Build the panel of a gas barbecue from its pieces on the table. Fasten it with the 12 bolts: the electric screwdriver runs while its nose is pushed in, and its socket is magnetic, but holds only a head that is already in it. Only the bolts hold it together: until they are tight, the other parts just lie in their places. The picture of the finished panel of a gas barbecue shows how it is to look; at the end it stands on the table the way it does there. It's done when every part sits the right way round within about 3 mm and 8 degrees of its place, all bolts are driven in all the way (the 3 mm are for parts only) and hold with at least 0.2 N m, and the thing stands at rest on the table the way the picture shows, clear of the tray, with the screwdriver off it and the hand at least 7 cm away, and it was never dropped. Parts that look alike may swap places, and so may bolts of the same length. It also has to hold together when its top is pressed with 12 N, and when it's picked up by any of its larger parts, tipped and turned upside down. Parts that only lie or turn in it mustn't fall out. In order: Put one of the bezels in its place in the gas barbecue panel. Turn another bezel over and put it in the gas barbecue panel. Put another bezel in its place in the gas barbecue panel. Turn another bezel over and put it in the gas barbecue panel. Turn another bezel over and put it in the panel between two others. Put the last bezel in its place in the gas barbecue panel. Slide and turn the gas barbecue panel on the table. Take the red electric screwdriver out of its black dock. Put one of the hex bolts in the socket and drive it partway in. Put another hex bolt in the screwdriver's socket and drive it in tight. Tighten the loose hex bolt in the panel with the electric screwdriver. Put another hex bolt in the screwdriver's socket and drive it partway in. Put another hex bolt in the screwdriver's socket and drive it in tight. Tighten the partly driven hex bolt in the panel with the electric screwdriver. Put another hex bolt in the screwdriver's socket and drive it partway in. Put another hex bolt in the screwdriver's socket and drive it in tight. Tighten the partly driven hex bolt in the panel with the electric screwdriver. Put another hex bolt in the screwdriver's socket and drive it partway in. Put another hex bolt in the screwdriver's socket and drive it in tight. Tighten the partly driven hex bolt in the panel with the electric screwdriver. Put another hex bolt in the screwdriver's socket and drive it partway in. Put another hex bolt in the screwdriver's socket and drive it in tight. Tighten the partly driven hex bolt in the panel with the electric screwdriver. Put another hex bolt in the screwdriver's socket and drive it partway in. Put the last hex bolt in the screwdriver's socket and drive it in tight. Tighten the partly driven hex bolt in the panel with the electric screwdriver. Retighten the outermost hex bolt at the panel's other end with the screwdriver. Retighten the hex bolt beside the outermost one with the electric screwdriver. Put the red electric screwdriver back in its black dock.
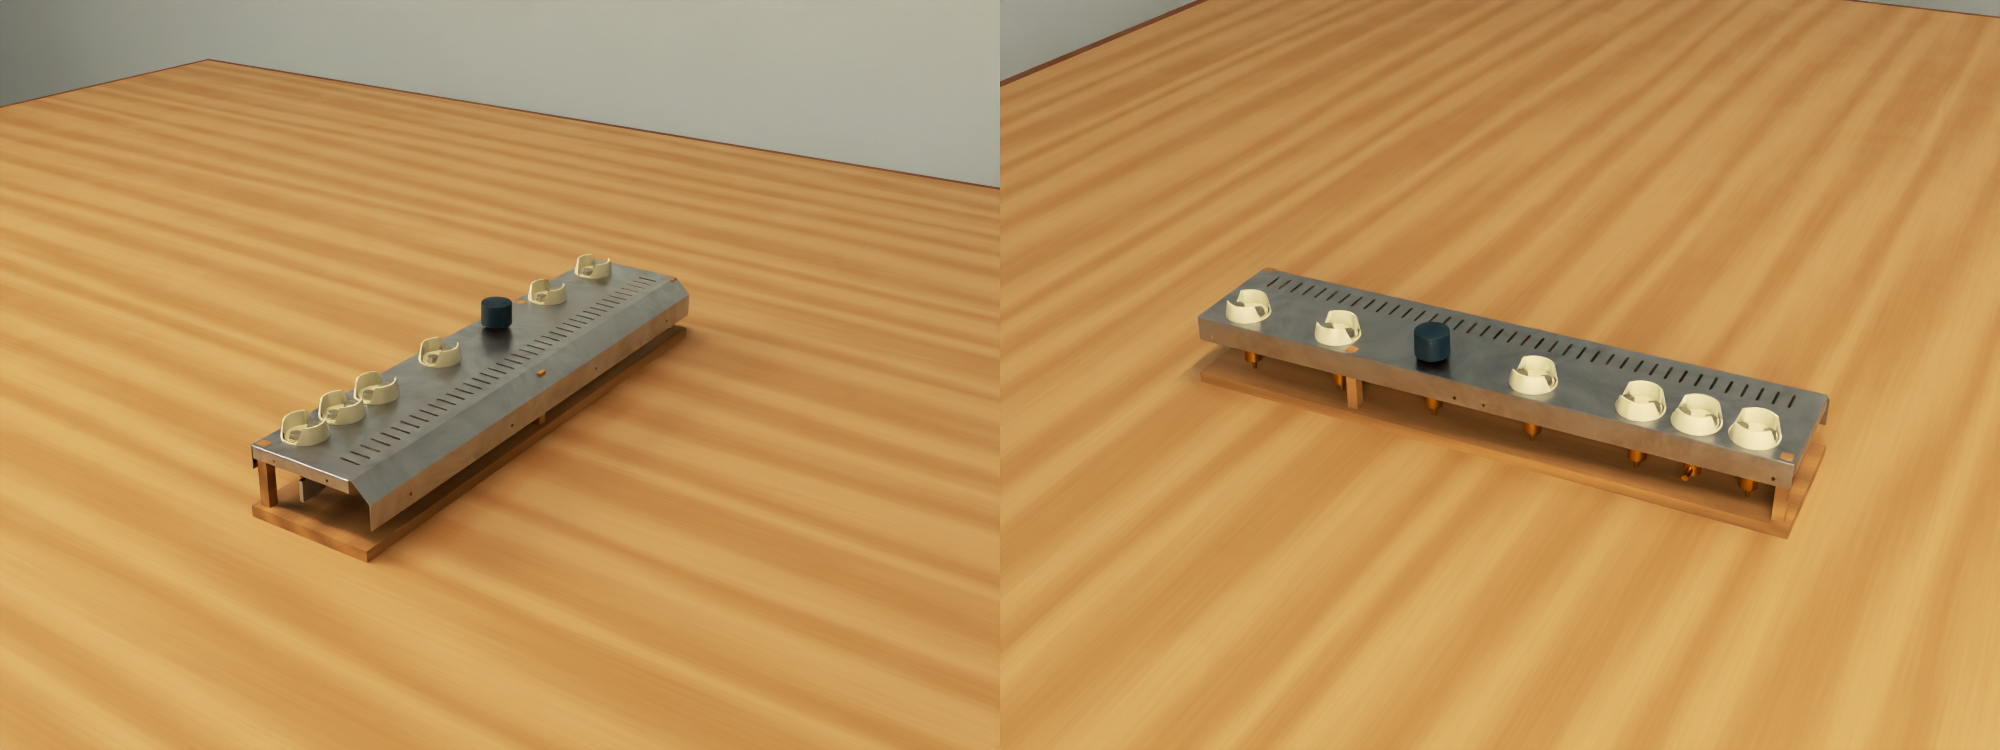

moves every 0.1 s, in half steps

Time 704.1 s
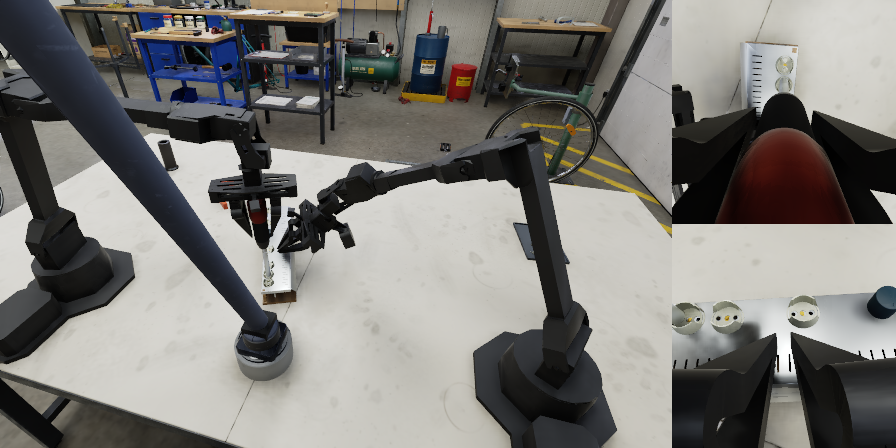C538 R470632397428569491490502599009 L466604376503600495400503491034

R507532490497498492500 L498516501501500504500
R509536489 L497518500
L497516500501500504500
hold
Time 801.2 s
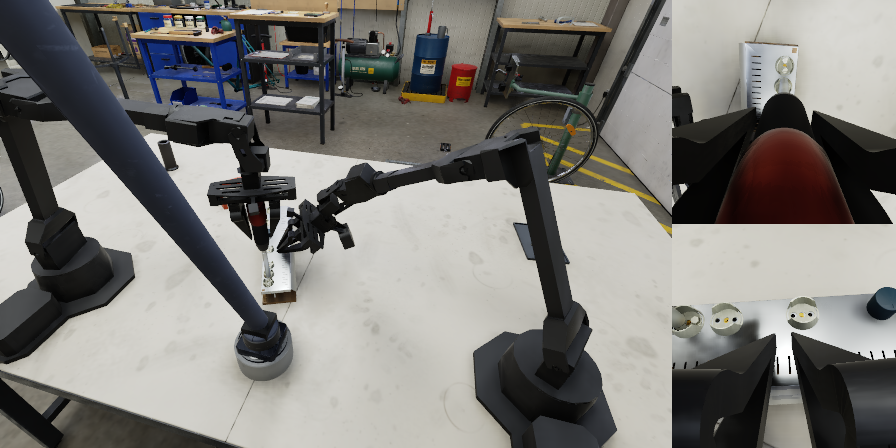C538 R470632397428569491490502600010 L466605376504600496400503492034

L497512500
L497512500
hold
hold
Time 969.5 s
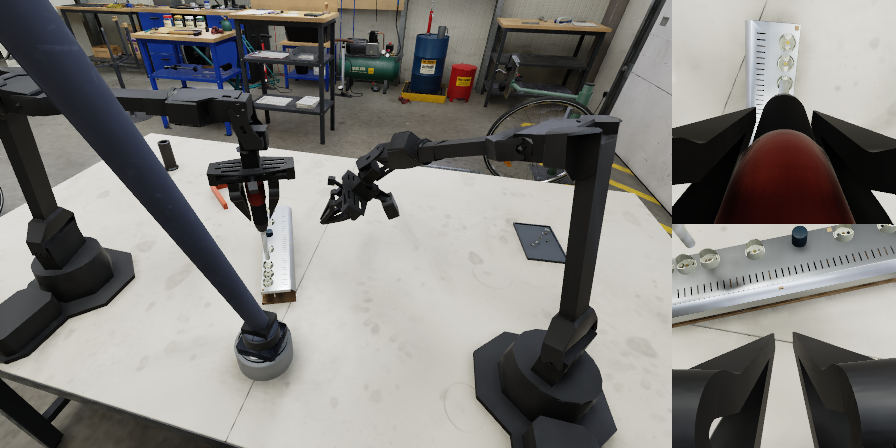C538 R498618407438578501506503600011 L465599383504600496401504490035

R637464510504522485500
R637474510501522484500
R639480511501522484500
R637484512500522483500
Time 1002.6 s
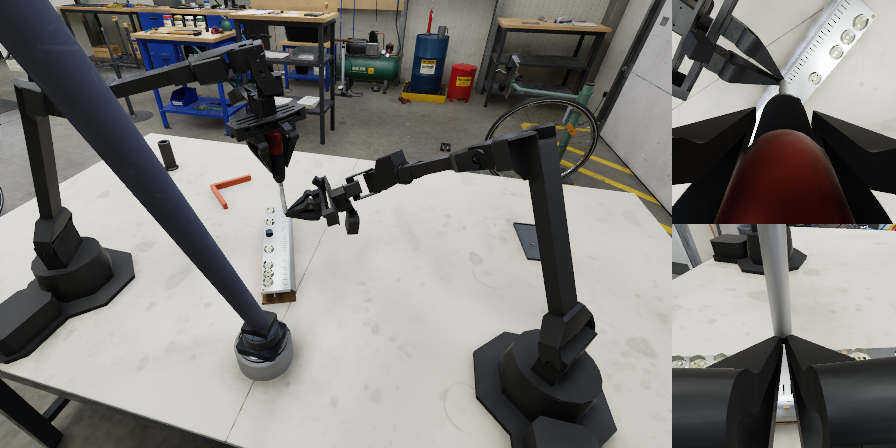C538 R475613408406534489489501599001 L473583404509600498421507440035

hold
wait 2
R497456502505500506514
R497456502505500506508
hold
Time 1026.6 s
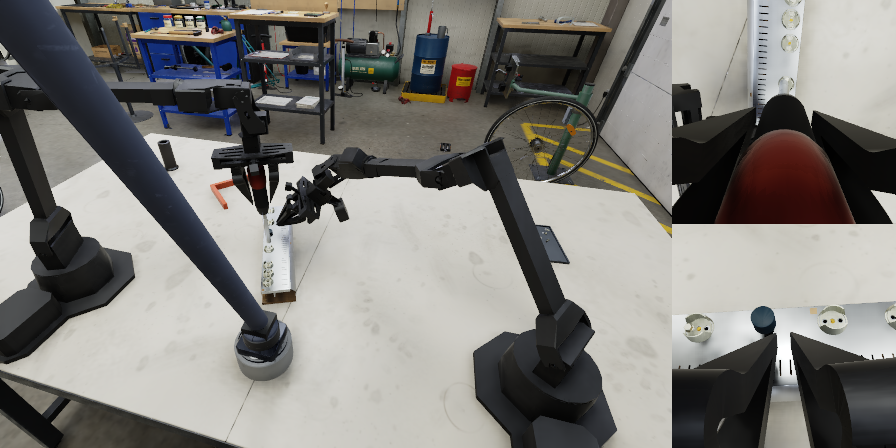C538 R468627417429570491490502599008 L464598397506600495401505490035

R557424504508510497500
R578424503508514494500
R597424504509516491500
R615426506510518490500
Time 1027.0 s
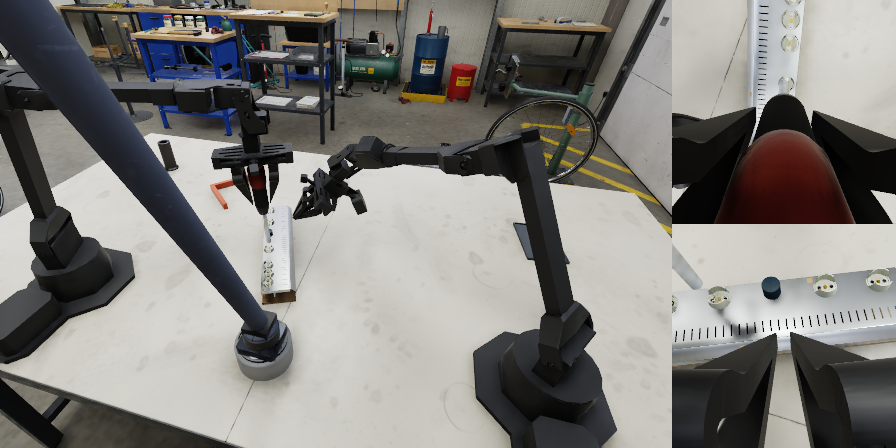C538 R480621417433574496496502600008 L464598397506600495401505490035

R625434506511520487500
R633442503509520486500
R635450499507520485500
R635458496506520484500
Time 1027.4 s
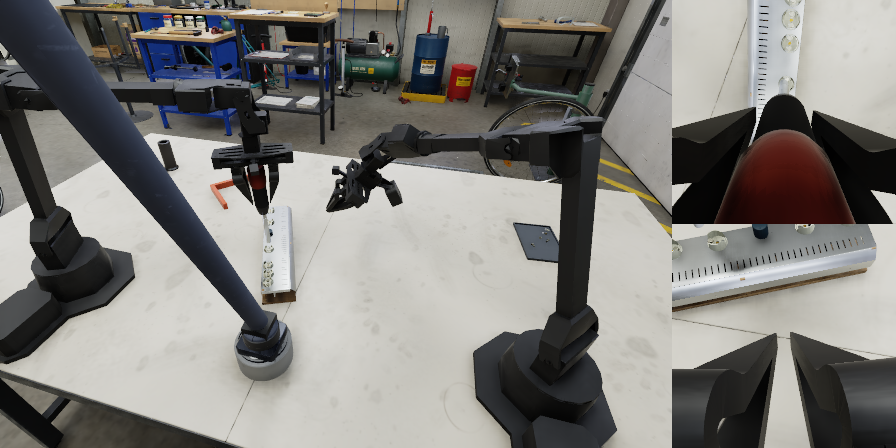C538 R501617417440580504507500600008 L464598397506600495401505490035

R635466496504520482500
R635472496504520482500
R638478497504518482500
R638482497503518483500
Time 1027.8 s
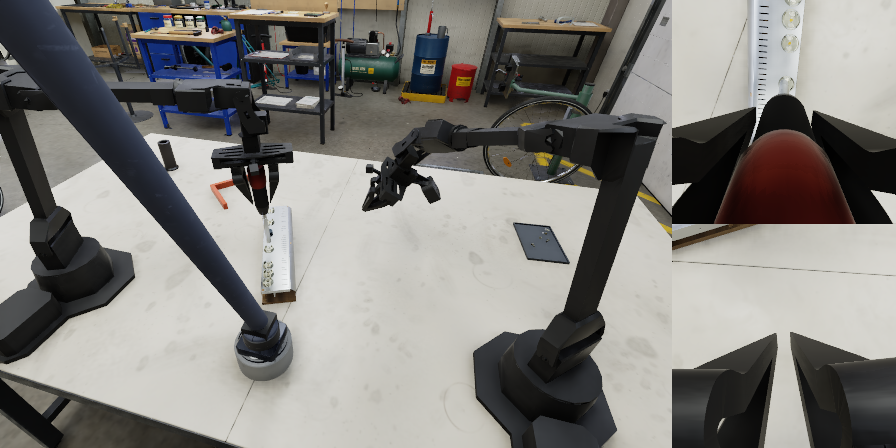C538 R523616416450586509518500598008 L464598397506600495401505490035

R639486498502520482500
R638488500500520483500
R638486500500520483500
R638486500500520483500
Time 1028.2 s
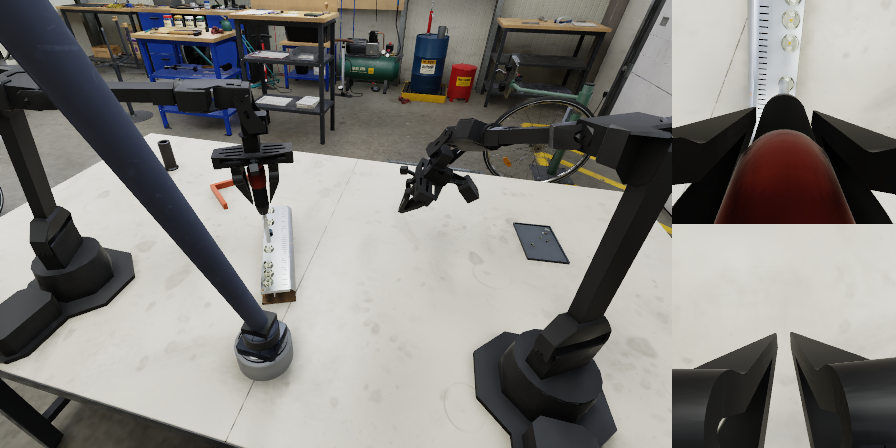C538 R544617415461591512528500596008 L464598397506600495401505490035

R638486500500520483500
R636488498499520481500
R634488497499520481500
R635490496499518481500
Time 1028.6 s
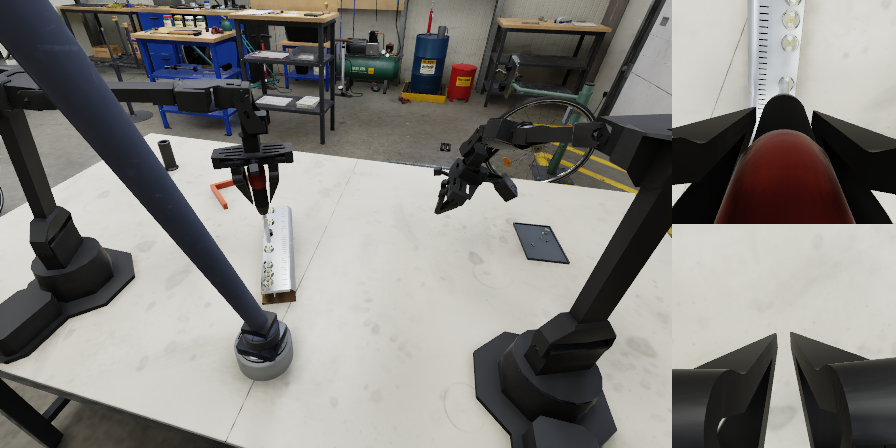C538 R566618415472595513538499592008 L464598397506600495401505490035

R635492496497520482500
R638498497494518482500
R640504500493520483500
R639512501493518483500
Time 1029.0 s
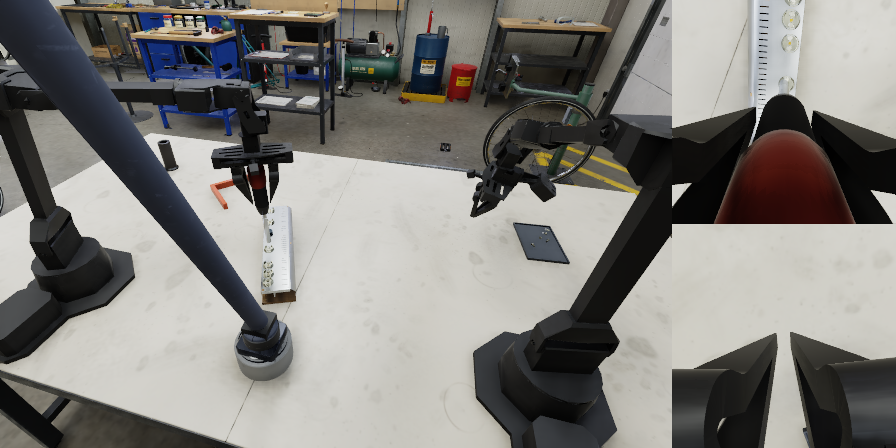C538 R584619414481598511547500588008 L464598397506600495401505490035

R637518502493518483500
R634524502493518483500
R632526501493518483500
R628532504493518483500
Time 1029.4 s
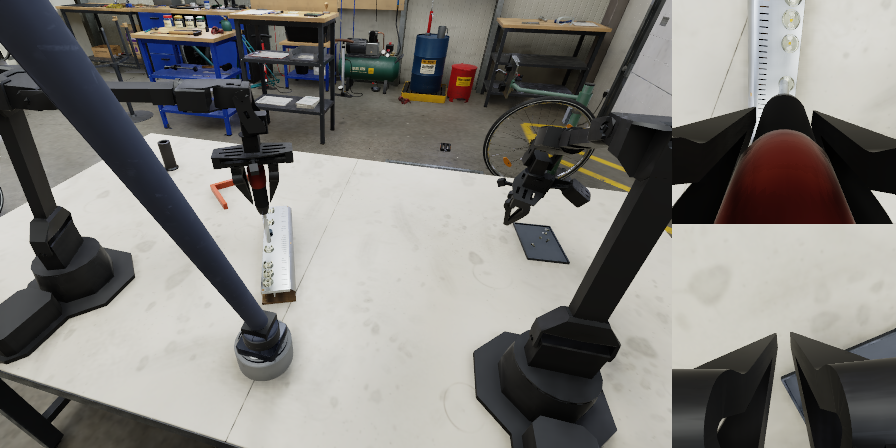C538 R605625412490599506556501583008 L464598397506600495401505490035

R622536506494518485500
R611540507495516486500
R596542507496514488500
R577538508497510490500
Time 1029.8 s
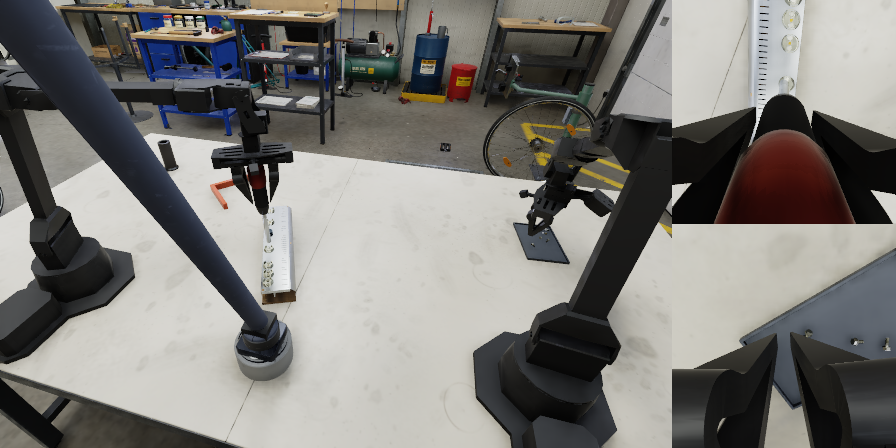C538 R624633411498600500564501577008 L464598397506600495401505490035

R560534511499508491500
R541524512
R524516512
R515506511
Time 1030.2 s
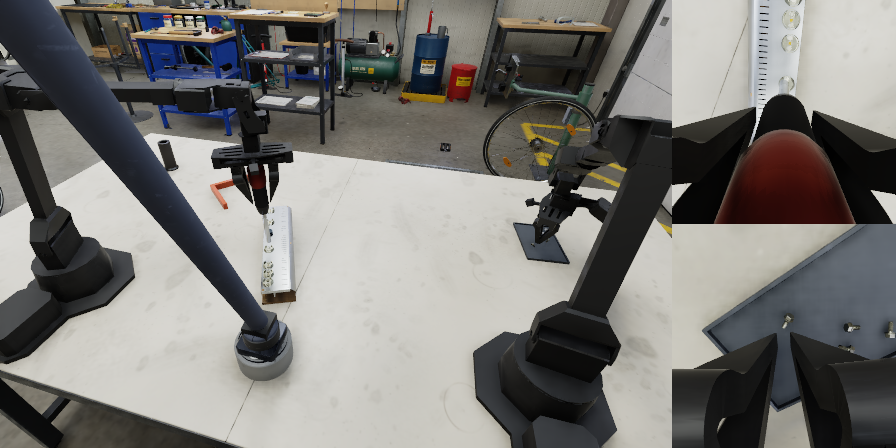C538 R630638411500600498566501576008 L464598397506600495401505490035

hold
hold
hold
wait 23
R506492508503502498500
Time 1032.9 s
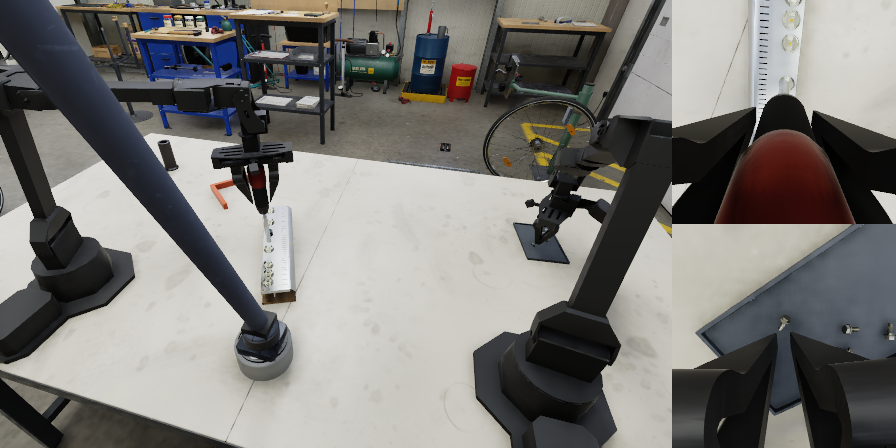C538 R630639412500600499566501575008 L464598397506600495401506490035

R501496504502514499500
R497502502500530500500
R496506501500542500500
R493508500500548500500
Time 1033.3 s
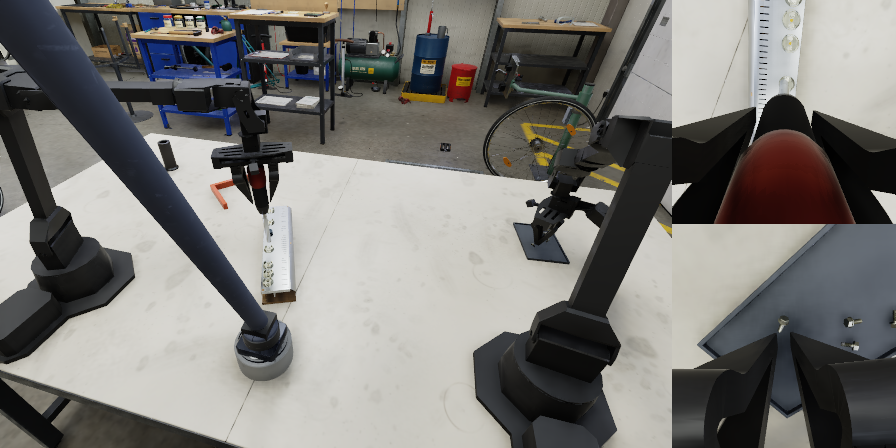C538 R630640412500600498575501566008 L464598397506600495401506490035

R493508500500550500500
R492508503500550500500
R494508502500544500500
R494506502501534502500
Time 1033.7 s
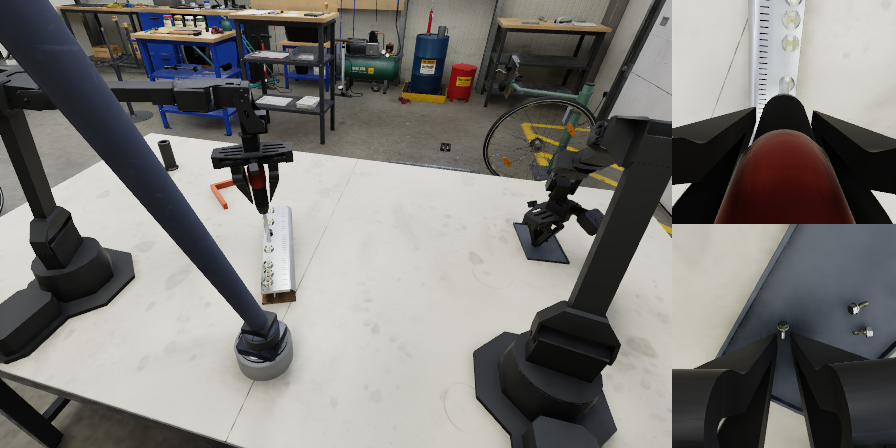C538 R629642411499600497591502542008 L464598397506600495401506490035

R497506502501522502500
R498504504
hold
R501500504
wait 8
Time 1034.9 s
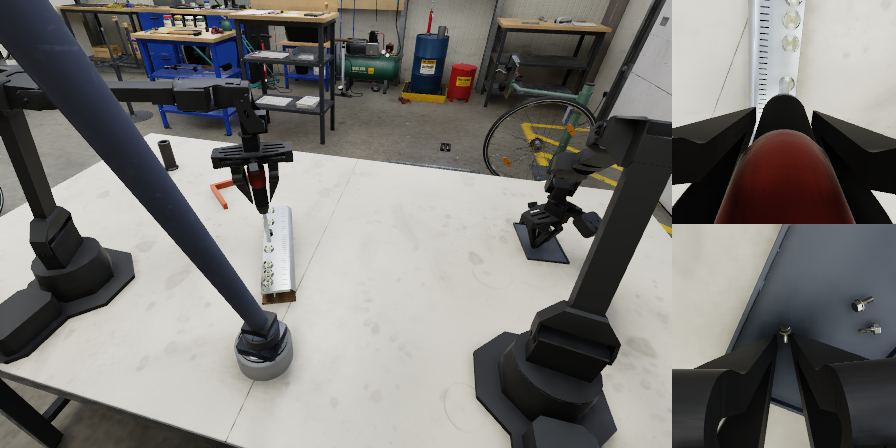C538 R629643411498600497594503533008 L464598397506600495401506490035

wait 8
R501498504502502499500
R501490509503502498500
R503484510503500498492
hold
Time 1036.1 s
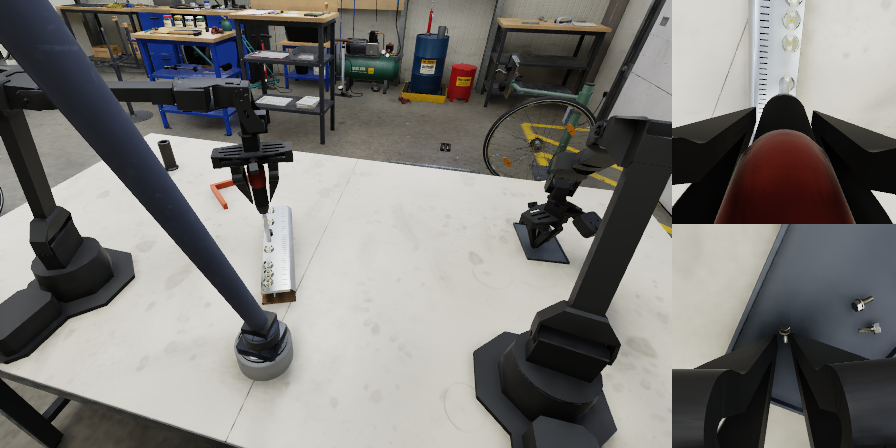C538 R629643411498600497594502533008 L464598397506600495401506490035

hold
hold
hold
hold
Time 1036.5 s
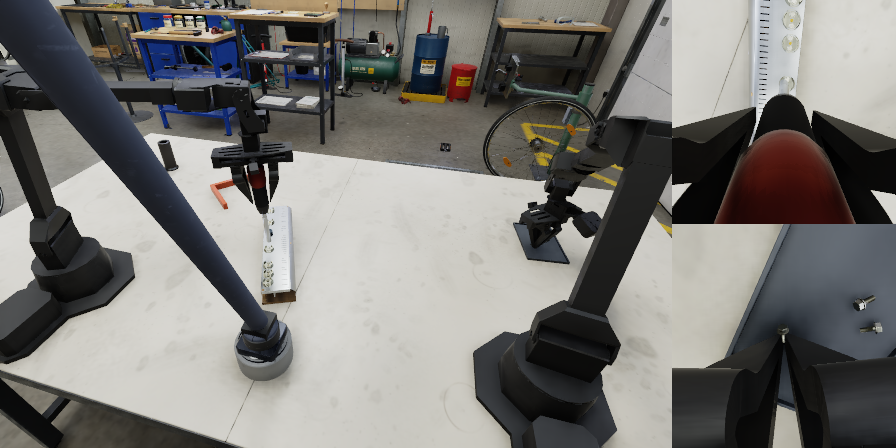C538 R629643411498600497594503533002 L464598397506600495401506490035

hold
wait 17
R504482512
R505474514506500498500 L504470502501496494500
R506466515508500497500 L507466507501492494500
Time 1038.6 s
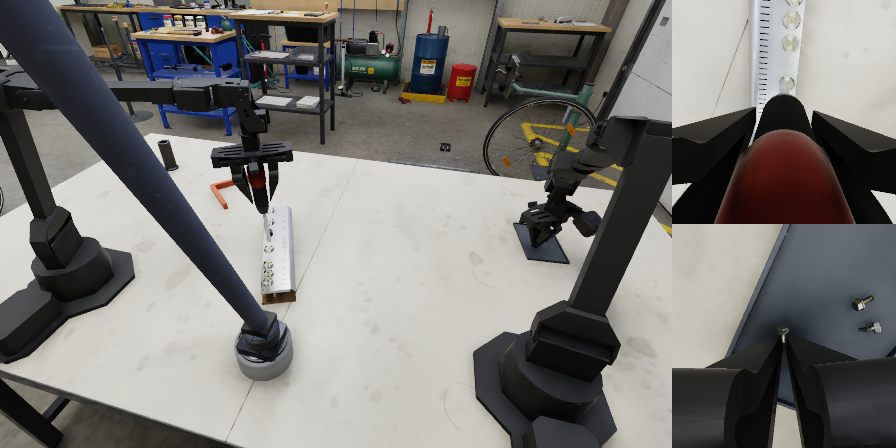C538 R629642411498600497594503533002 L464597397506600495401506489035

R504460516 L514452512501484494500
R499454516508498497500 L520444520498474494500
R485450511508496501500 L528436529498460494500
R469448505509490506500 L532432534496450495500
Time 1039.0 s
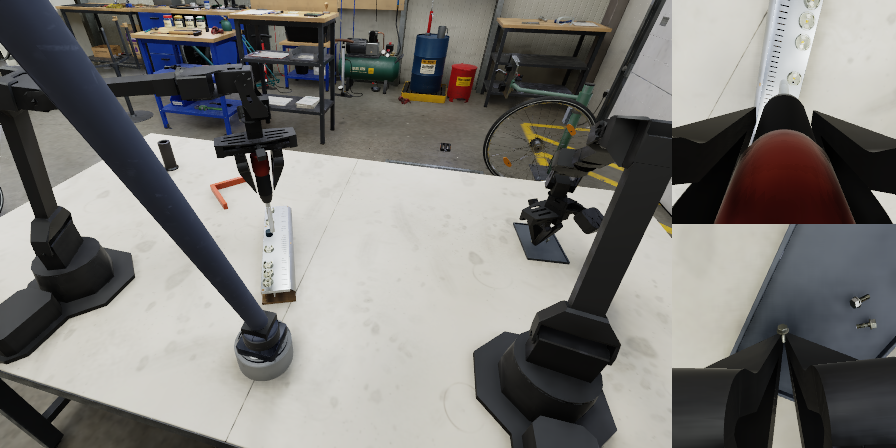C538 R628640411497600497594504534002 L467591399508600495404506474035

R446448504511484509500 L535434534496448495500
R427450501513478515500 L532440531496452495500
R400454501515472521500 L526450526498462494500
R381456499517466527500 L518458519498474494500
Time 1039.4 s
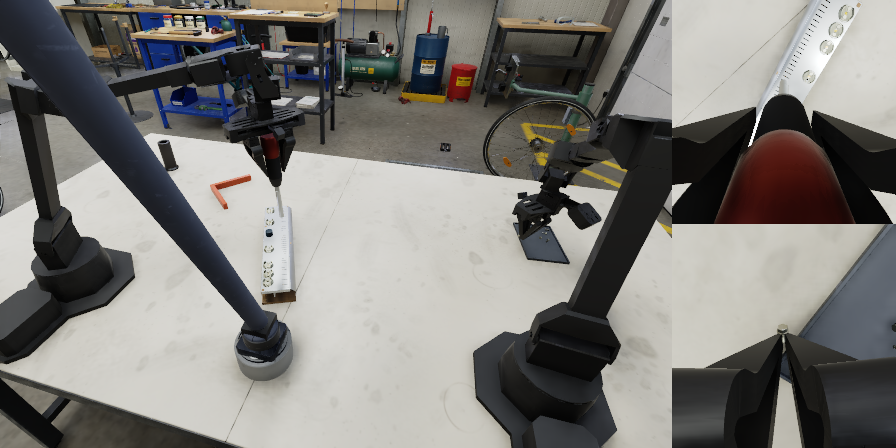C538 R618636411490600500589509544002 L471585403509600495413505451035

R368458499519464530500 L511468512501486494500
R363460498519462533500 L507474507
R358460498519462533500
R357460497519464533500
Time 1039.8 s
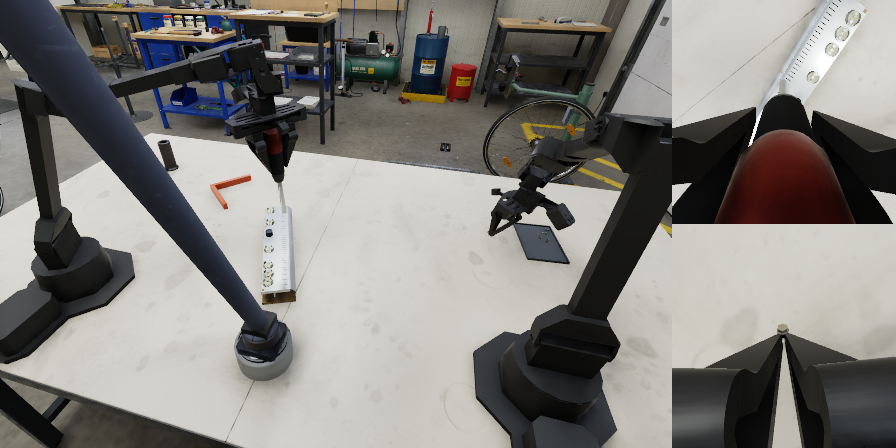C538 R598632411472596504575519563002 L472583405509599496416506446035

R356460495522464534500
R355460493522464534500 L501482502501498494500
R355460493523466535500
R354462496522468534500
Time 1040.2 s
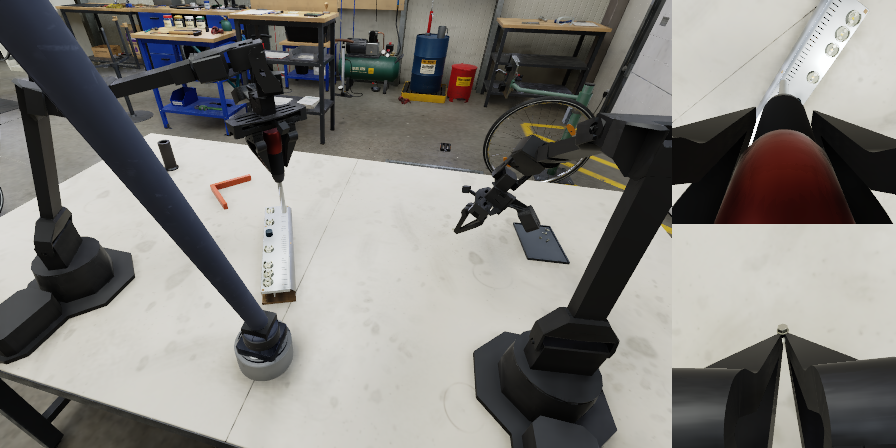C538 R572628410452588505554525580002 L472583405509599496416506446035

R354468499520468535500
R355474501517470534500
R355476501517470534500
R357478500516472536500
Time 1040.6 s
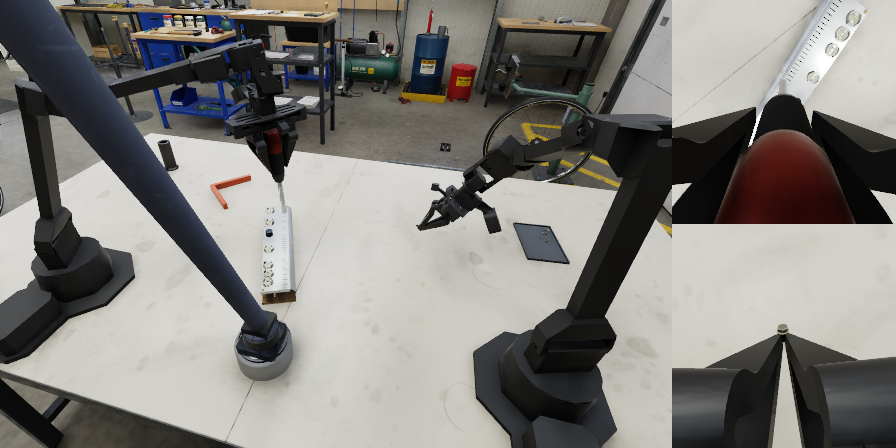C538 R550625409436577502534525591002 L472583405509599496416506446035

R355468503520472535500
R354458509521474536500
R352456510524476537500
R351458506521478536500
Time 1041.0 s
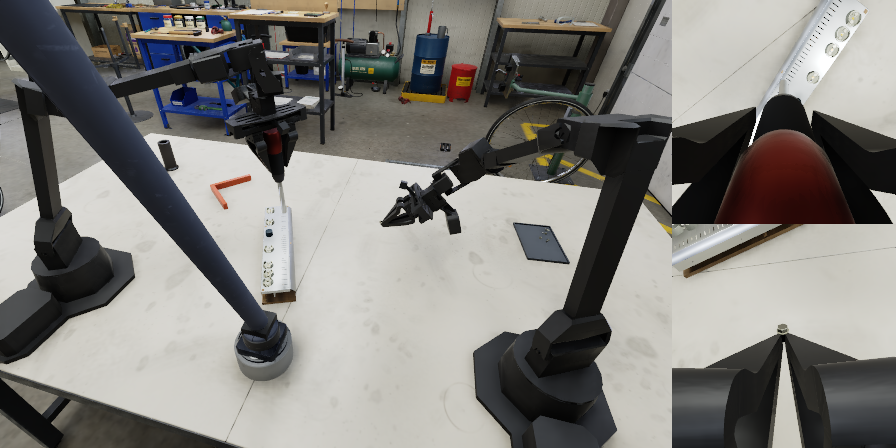C538 R527621409423564498514520597002 L472583405509599496416506446035

R352462503521478536500
R351464501518480536500
R355464501518482536500
R358464501518484536500
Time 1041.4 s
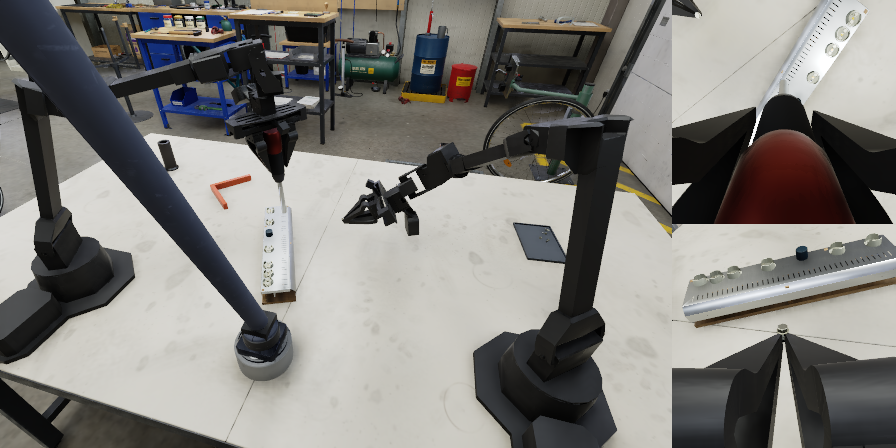C538 R505618408413549494499511599002 L472583405509599496416506446035

R364464499516486533500
R374466499514488529500
R385472501512490523500
R398480502510492520500
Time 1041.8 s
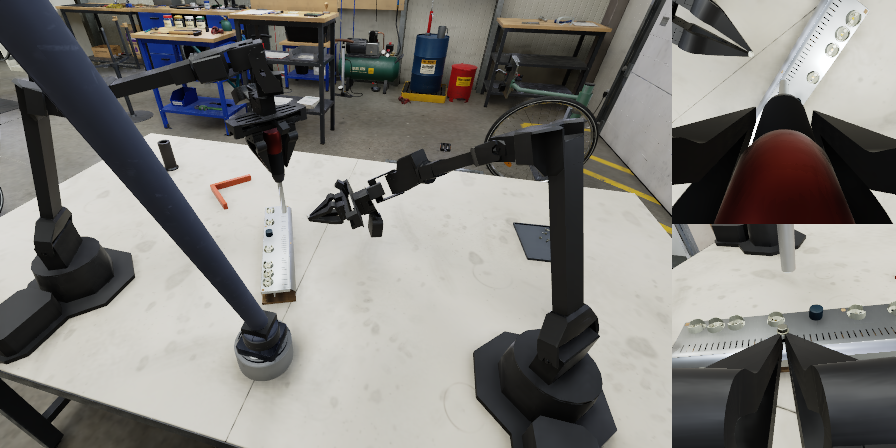C538 R486615407408538490491504599002 L472583405509599496416506446035

R416486504508496514500
R436490504
R455490505
R470488507
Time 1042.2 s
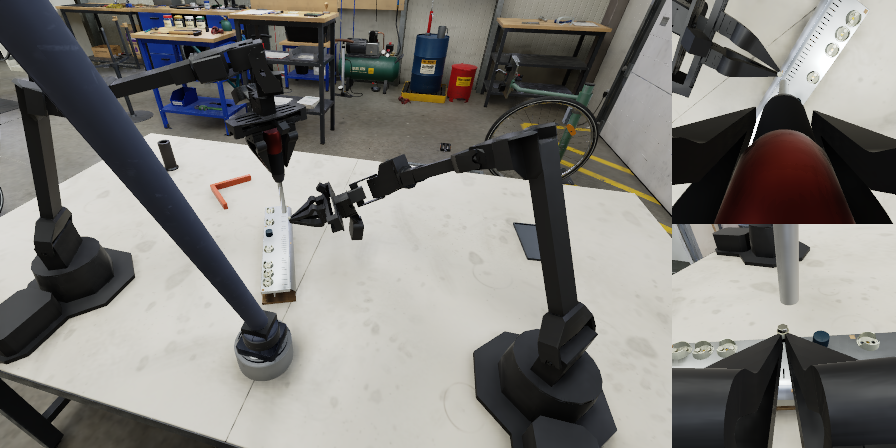C538 R476616406407535489489503599002 L472583405509599496416506446035

R480486507
hold
hold
R492482506504500505500
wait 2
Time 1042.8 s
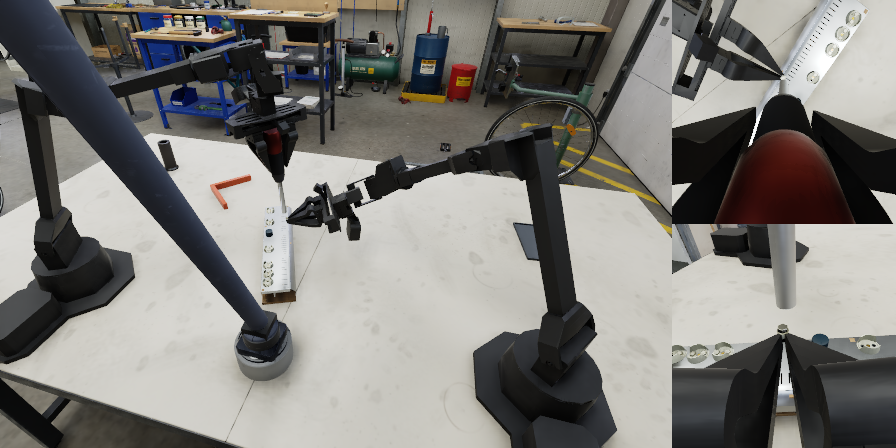C538 R475617407407534489489502599002 L472583405509599496416506446035

R494482505
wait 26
R494480505
R494466505506500505500 L499476498
R492450506 L496472498503500493500
R490444507507500507500
R489440505
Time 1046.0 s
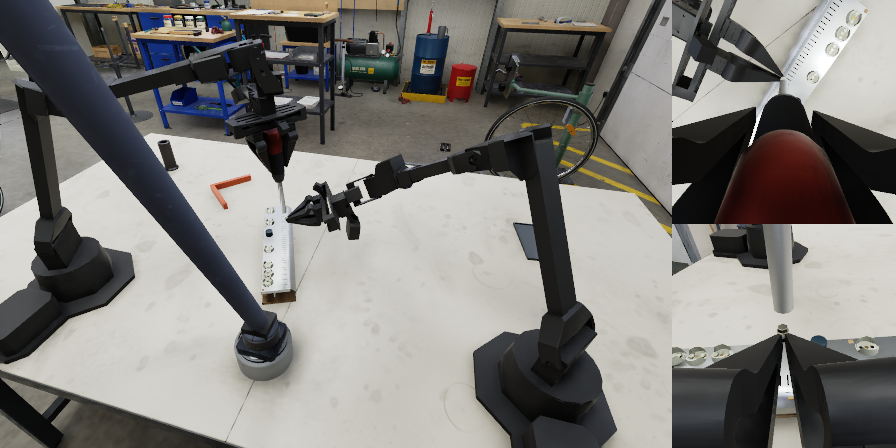C538 R475616407407534489490503599002 L472583405509599496416506446035

R489438505 L498470497
R491438504
R492440503
R494442505 L498470497501502492500
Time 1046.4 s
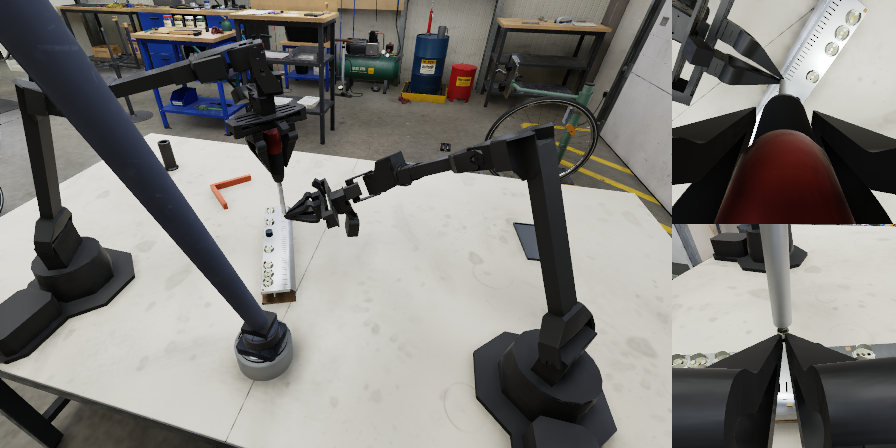C538 R474614407407534489489503599002 L472583405509600496416505446035

R494444505 L498472497504514492500
L495472496504528492500
L496472495504532492500
L498472494503524490500
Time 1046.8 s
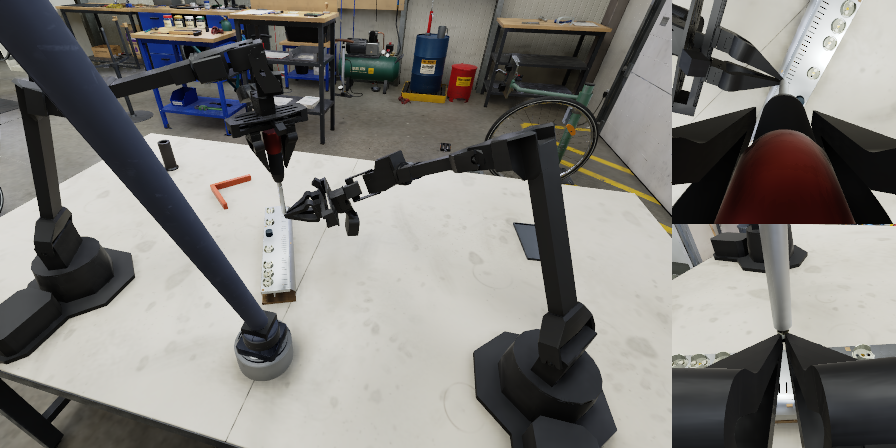C538 R474613407407534489489503599002 L472583405509600496410506457035

R494446505 L499472496500504490500
R495446506 L500472497499486491500
L500472500500472493500
L497474502501468494500
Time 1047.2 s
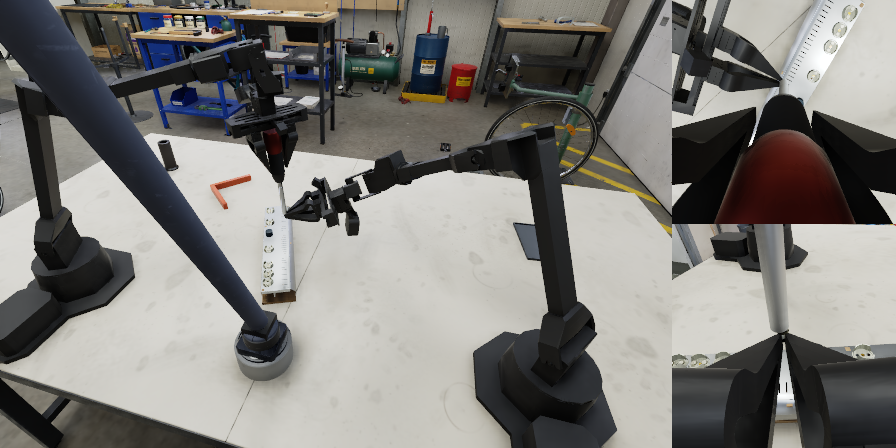C538 R474613407407535489489503599002 L472583404509599495413506451035

R496446505 L495474504
L494474502502496496500
R496446505 L493474497503516493500
L494474495503530493500
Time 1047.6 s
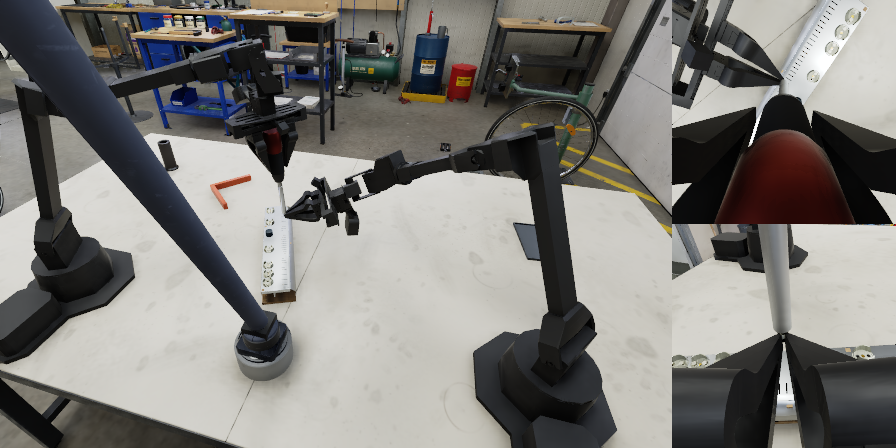C538 R474613407407535489489503599002 L472583405509599496414506450035

L496474495503534490500
R498446504 L499474496503530490500
R496448505 L500474497503510490500
L503474500501490492500
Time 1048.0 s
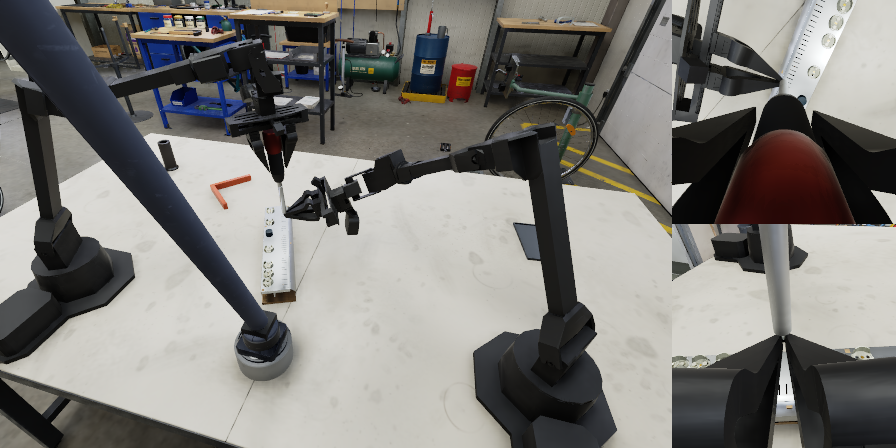C538 R474613407407535489489502599002 L472583405509599496408507461035

L501474502500470493500
L497474502499466496500
R495446504507500510500 L496476501502486496500
L494476499504512495500
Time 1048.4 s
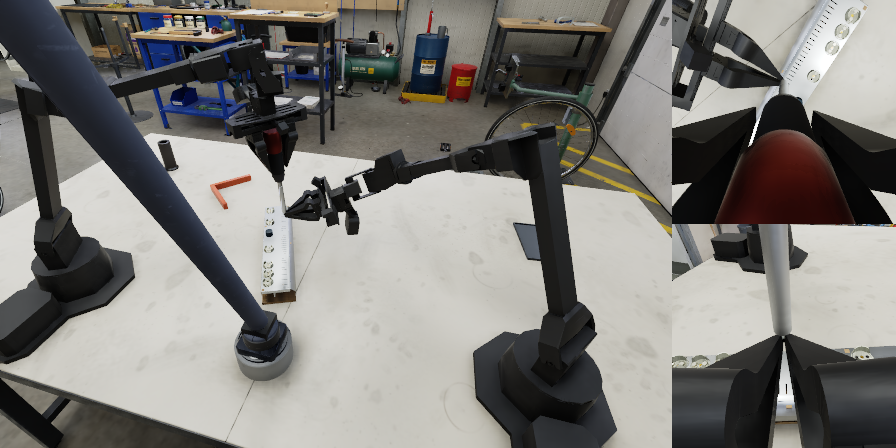C538 R474613407407535489489502599002 L472583405509599496414506449035

R495444504 L496476498505532494500
L497478500505538494500
R495440504508502511500 L499478498504532492500
L499480498503520493500
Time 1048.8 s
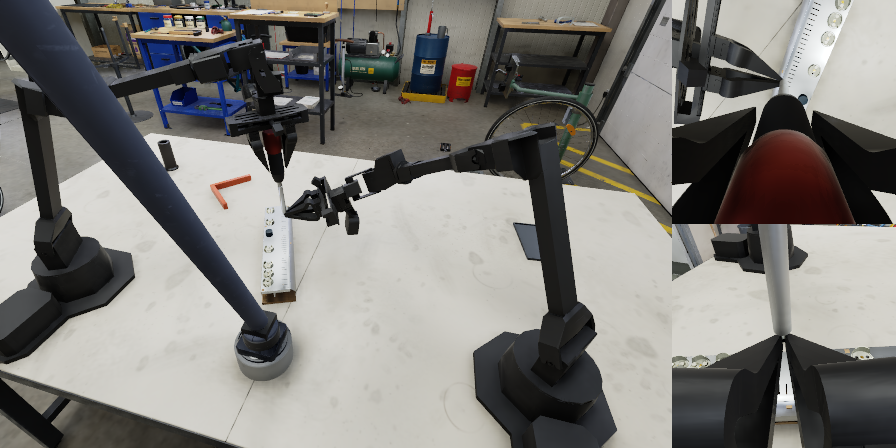C538 R474613407407534489489502599001 L472583405509599496406507466035

L499480498501496494500
L499480498496470495500
L499480498495448496500
R495440504 L499480498495440496500
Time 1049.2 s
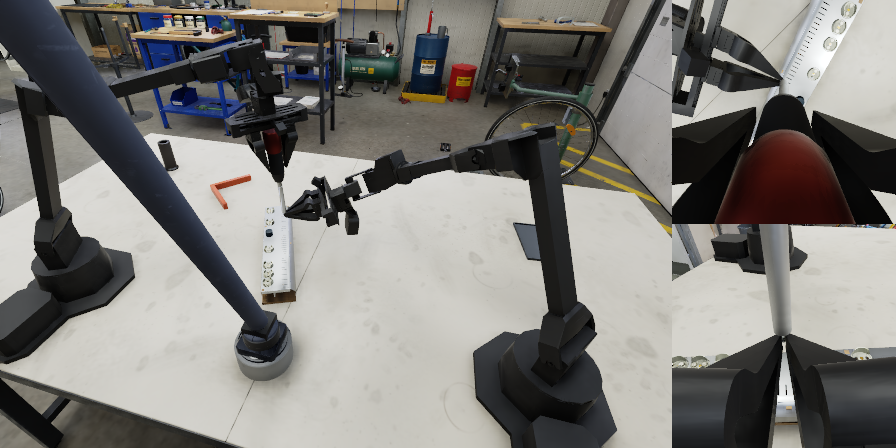C538 R474613407407534489489502599002 L472583405509599496411506455035

L499480498496460495500
L499480498499488496500
R495440504
hold
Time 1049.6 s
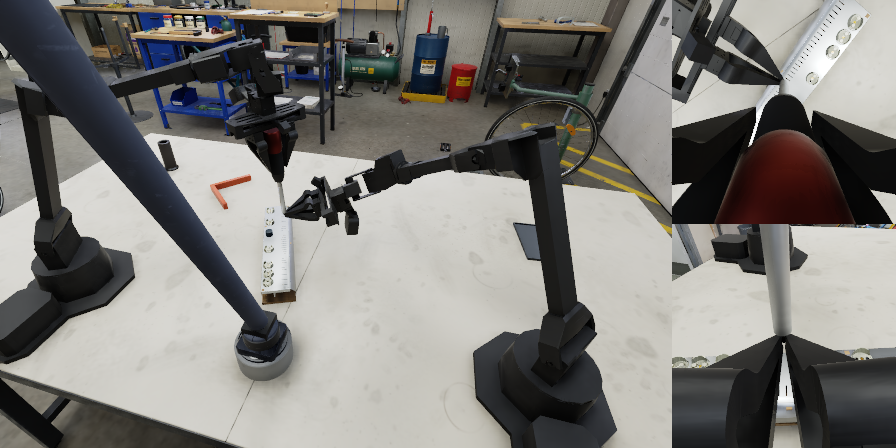C538 R474613407407534489489502599001 L472583405509599496419505442035

R495448504 L499478498501502494500
R498454504507500507500 L499474498501502492500
hold
R498456504
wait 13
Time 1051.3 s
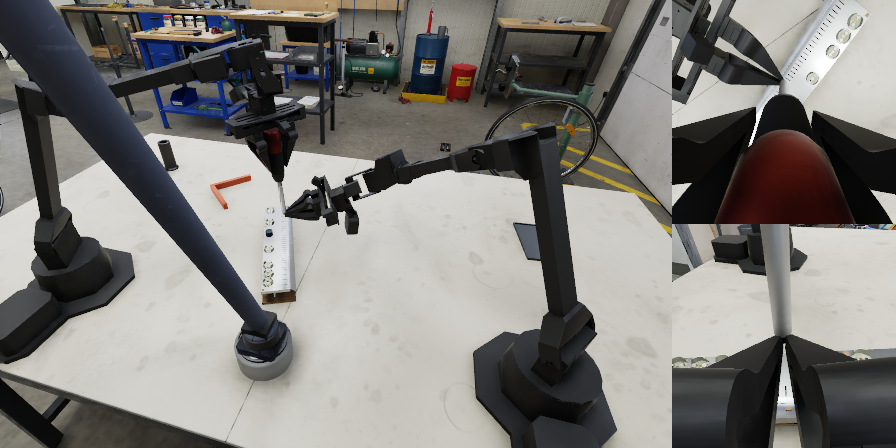C538 R474612407407534489489502599001 L472583405509599496418505442035

hold
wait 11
R497458502506500505514
R497458502506500505508
hold
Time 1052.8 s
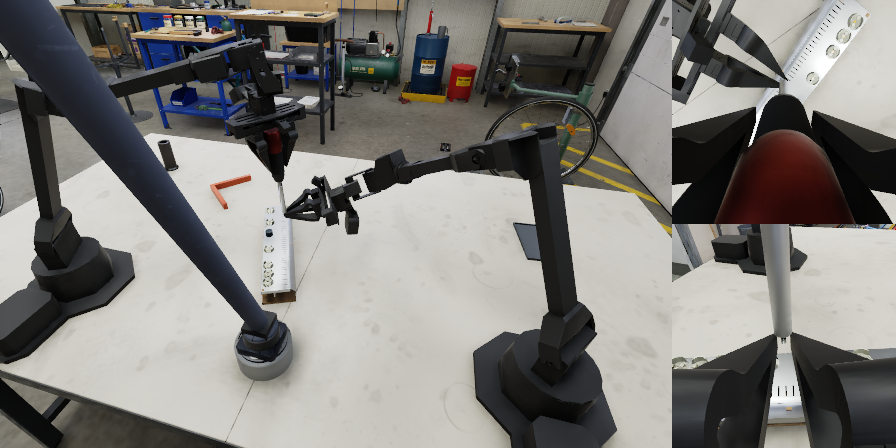C538 R474612407407534489489502599008 L472583405509599496418505442035

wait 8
R497466502505500506500
R498484501502500503500 L500478497501500494500
R500496500501500502500
R500500500 L500476497
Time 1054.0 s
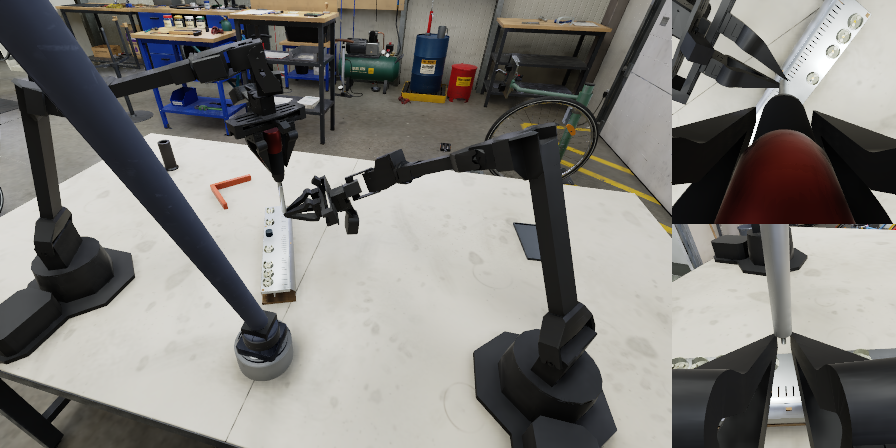C538 R474612407407534489489502599008 L472583405509599496418505442035

R498504504 L498472497501502494500
R493504507502502499500 L491466494503506493500
R488506514503500490500 L485468489504516492500
R480510524505500479500 L479478485506528491500
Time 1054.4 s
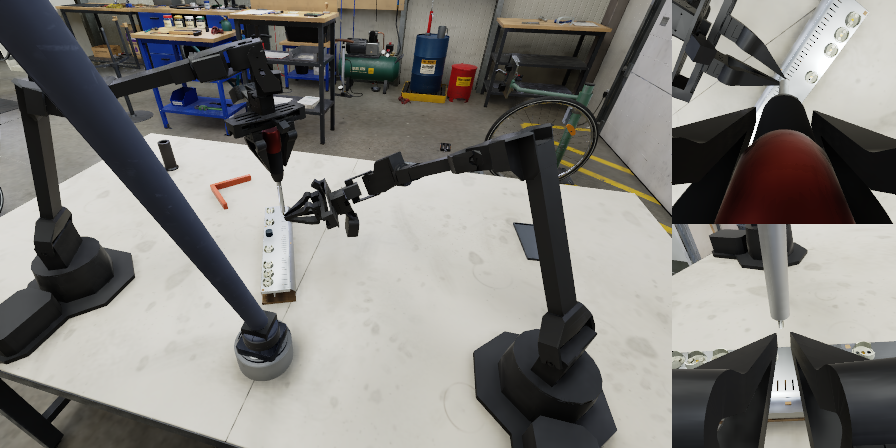C538 R474615408407535489489502599008 L472583405509600496418505443035

R472516533507498468500 L473494480506540491500
R466524539511498460500 L468512476507552493500
R466530542513498456500 L465528476505556494500
R469536539514496458500 L466536477505556494500
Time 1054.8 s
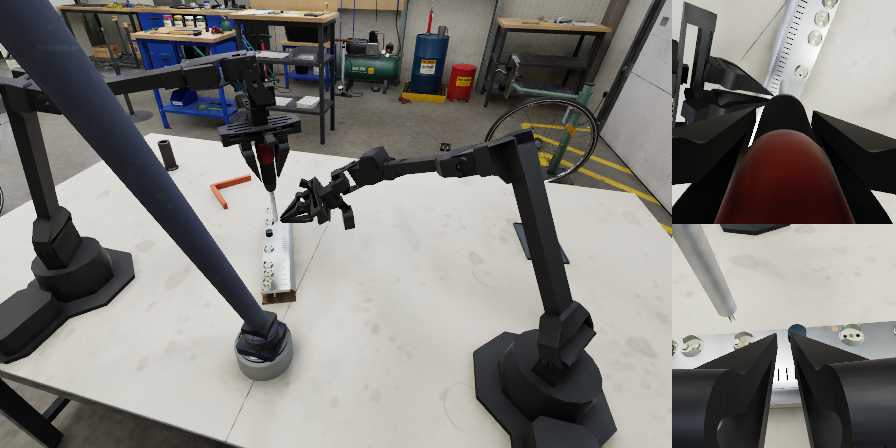C538 R470621413417554489490505599008 L467589402507600495405505468035

R473536534512496465500 L473534480505546494500
R481534526511496475500 L479526485504534492500
R487526519 L487516489504520492500
R491516511 L491502494
